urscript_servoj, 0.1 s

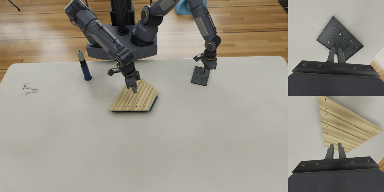R joints -24 60 14 67 -24 63 -51, 525 97 131, -1 15 -99, -100 -9 0, 14. L joints 22 32 -35 102 9 35 49, 327 515 37, 0 0 -100, -96 -28 0, 9. Torso joints 478. Base. Camera 1290 173 1011, -63 -2 -77, 1 100 -4
servoj([-0.4104, 1.0449, 0.2409, 1.1754, -0.4236, 1.0910, -0.8886]) # right
rq_move(222) # right
servoj([0.3813, 0.5569, -0.6124, 1.7821, 0.1528, 0.6102, 0.8635]) # left
rq_move(234) # left
set_torso([0.478])
set_base([0.000, 0.000, 0.0000])

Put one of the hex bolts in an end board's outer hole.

servoj([0.3888, 0.5664, -0.6059, 1.7816, 0.1583, 0.6001, 0.8591]) # left
rq_move(211) # left
set_base([0.000, 0.000, 0.0001])
